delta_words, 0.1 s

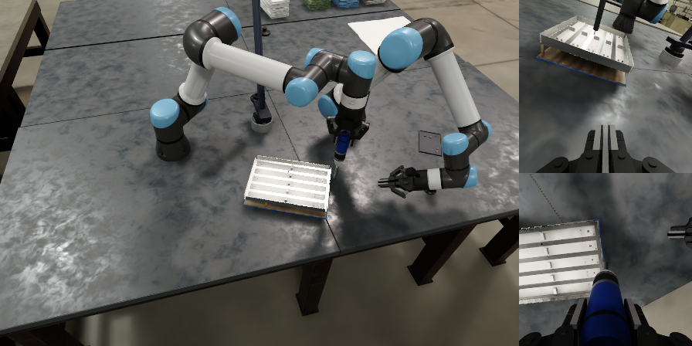R 279 777 848, 0 100 -1, 95 0 -31, 38. L 480 1009 857, -88 41 24, 11 -32 94, 5. Camera 1076, 0 74 67, 100 0 0

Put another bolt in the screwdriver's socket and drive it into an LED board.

R left 31 down 12 away 8 ccw 2 tipleft 1 close 37 L right 16 up 3 away 32 tipaway 10 ccw 5 tipright 8 open 2
